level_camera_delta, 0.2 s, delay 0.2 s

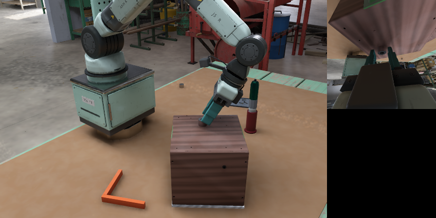R 110 417 778, -47 88 9, -19 0 -98, 36. Camera 634, -2 45 89, 100 4 0

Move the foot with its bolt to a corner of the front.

R492507502
